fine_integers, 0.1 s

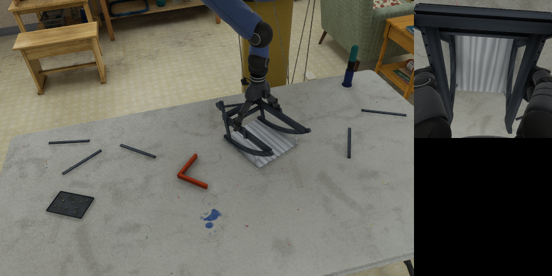R 808 -393 112, 2 -1 -100, -39 92 -2, 152, tips 0 -104 168, 15 101 171, -15 101 171. Base. Camera 1898 -788 1038, -74 12 -66, 23 97 -7
80767,-39312,11204,-6251,30638,-239,15230,0,-10410,16842,1517,10110,17081,-1517,10124,17077,0,0,0

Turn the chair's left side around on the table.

80491,-38776,10924,-3726,31116,-44,15230,0,-8225,17812,1517,8497,17783,-1517,8492,17786,-21,18,0
